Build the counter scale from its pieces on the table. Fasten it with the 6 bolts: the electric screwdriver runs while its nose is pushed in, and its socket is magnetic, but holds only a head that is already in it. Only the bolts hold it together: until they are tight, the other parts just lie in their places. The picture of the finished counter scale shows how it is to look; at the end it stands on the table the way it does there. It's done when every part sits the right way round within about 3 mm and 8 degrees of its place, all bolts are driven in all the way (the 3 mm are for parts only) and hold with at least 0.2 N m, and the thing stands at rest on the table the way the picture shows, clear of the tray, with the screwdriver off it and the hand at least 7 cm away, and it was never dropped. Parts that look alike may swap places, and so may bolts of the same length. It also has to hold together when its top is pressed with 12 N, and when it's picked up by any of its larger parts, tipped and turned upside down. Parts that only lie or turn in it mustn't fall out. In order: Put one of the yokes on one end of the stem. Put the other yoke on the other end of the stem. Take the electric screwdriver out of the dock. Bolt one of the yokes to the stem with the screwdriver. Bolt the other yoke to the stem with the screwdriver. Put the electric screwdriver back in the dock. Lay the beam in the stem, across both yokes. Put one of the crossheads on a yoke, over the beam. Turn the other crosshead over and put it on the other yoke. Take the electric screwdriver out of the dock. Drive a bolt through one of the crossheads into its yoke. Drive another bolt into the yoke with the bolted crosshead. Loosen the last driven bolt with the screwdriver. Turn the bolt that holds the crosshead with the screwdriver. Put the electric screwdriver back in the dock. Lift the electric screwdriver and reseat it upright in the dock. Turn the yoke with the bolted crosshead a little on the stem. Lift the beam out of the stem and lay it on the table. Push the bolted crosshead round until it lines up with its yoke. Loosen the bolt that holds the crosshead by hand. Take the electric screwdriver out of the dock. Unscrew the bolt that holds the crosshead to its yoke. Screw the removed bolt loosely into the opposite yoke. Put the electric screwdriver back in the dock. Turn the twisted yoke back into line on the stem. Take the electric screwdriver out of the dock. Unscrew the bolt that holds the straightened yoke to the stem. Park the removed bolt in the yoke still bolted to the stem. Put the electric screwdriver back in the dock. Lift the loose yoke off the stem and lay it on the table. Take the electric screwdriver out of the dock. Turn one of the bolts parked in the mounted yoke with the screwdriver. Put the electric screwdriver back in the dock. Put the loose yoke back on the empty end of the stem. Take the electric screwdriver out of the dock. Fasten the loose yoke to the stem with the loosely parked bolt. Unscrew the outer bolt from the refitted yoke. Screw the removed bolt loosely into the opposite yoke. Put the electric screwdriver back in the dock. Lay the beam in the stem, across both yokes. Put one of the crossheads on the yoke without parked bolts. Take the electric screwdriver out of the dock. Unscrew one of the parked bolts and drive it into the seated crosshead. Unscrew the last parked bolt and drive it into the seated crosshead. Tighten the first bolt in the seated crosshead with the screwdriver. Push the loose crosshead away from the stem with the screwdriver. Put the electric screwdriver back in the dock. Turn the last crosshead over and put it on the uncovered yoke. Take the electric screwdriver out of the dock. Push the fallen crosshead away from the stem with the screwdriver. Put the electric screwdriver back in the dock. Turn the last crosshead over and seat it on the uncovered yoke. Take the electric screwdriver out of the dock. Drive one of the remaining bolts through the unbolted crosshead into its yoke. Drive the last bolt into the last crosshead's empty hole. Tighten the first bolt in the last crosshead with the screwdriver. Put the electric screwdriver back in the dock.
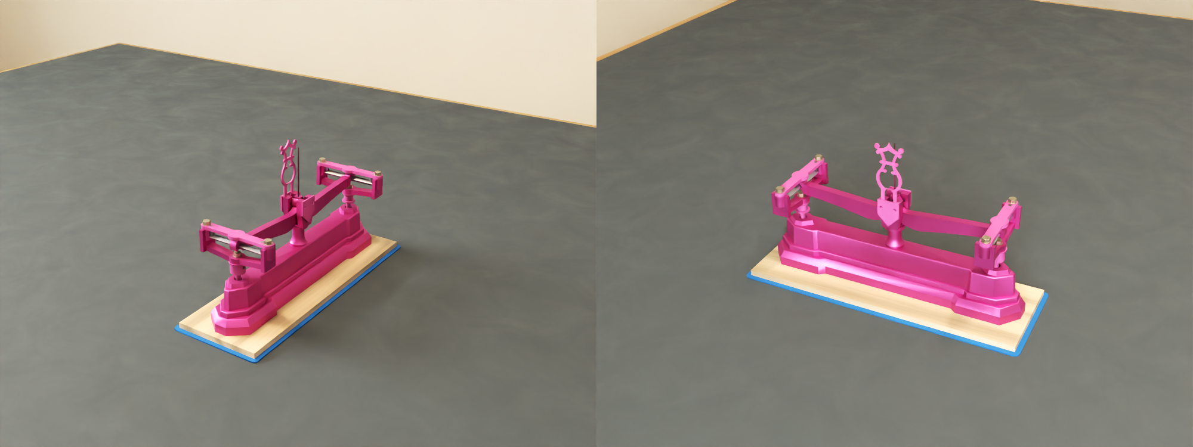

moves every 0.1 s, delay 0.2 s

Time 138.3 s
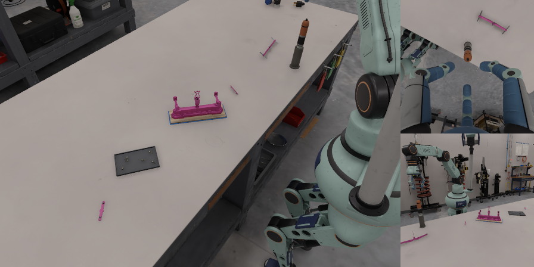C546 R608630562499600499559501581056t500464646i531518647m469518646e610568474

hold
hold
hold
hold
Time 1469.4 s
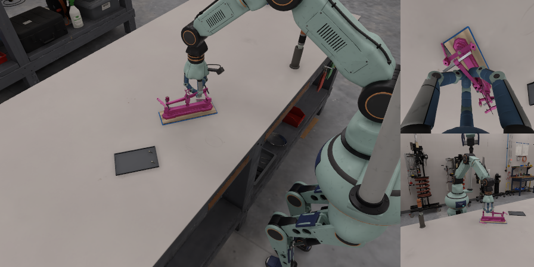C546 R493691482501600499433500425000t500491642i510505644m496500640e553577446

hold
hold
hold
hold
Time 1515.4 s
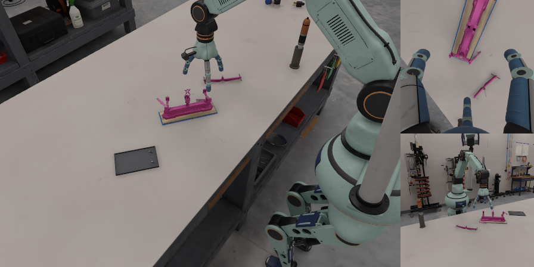C546 R499676486500600498495502600142t500418647i571541647m429541647e561568446

R492500490501516500500
R496500493501509500500
R498500497500504500500
hold
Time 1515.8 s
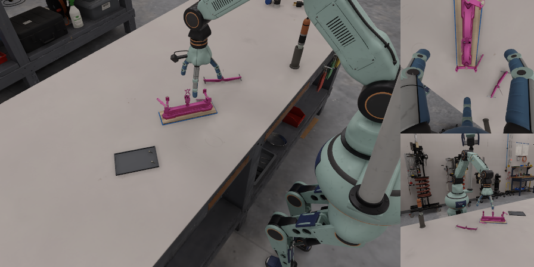C546 R496676481500600500520500598142t500418647i571541647m429541647e559568443

R500500500
hold
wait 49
R500502500
R500504501
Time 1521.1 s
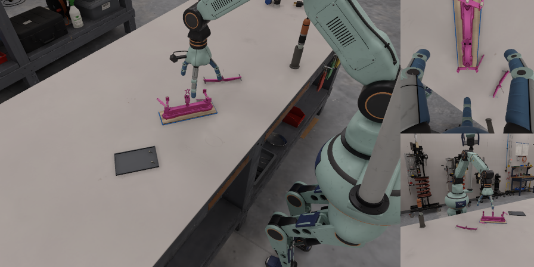C546 R495676481500600500521500598142t500418647i571541647m429541647e559568443

R501508501
R501511500
R501514500
R501517500
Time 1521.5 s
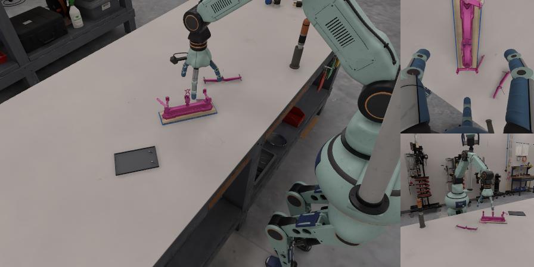C546 R496680481500600500521500598142t500418647i571541647m429541647e558570444

R501518500
R501518500
R502518500
R502517501
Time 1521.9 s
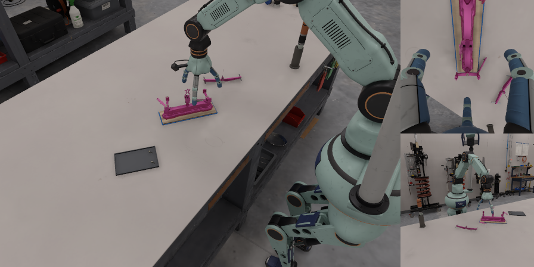C546 R496687481500600500521500598142t500418647i571541647m429541647e556573445

R502517501
R501517501
R501516500
R502514500
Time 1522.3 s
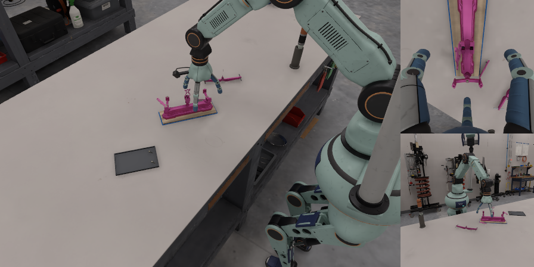C546 R497695482500600500521500598142t500418647i571541647m429541647e554577447

R501510501
R501508501
R500504500
hold
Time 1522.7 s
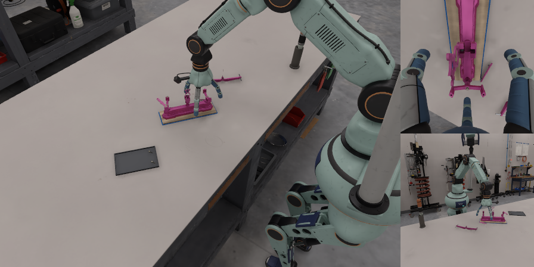C546 R497700482500600500521500598142t500418647i571541647m429541647e553579448

hold
R500500500
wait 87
R500497500
R500493500
R500487500
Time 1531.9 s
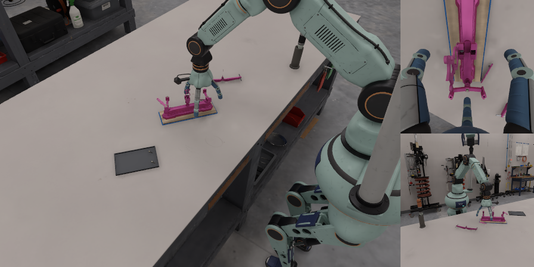C546 R497700482500600500521500598142t500418647i571541647m429541647e553580448

R501483500
R501478500
R500474500
R500473499
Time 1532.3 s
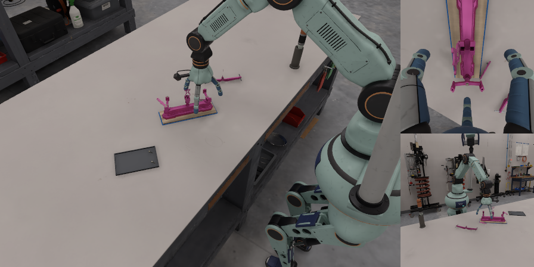C546 R497695482500600500521500598142t500418647i571541647m429541647e554576447

R499474499500499500500
R497476500500494500500
R495480501500489499500
R493483502500482499500
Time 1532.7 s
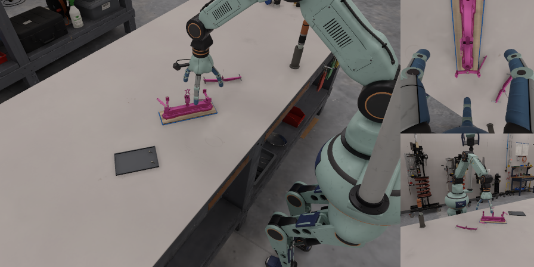C546 R497682482500600500519500598142t500418647i571541647m429541647e559570444

R492487503500475500500
R490489504500471500500
R488491505499468499500
R488492505499467499500
